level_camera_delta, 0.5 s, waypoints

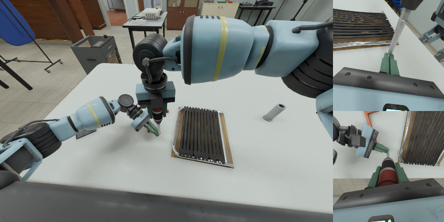R -32 318 256, 0 100 -4, 99 1 14, 37. L -44 479 266, 73 48 -49, -56 0 -83, 2. Base. Head 5 50. Camera 526, 0 76 65, 100 0 0

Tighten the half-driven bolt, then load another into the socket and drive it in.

R500501499500533500488 L500499500500500500498 B500500500
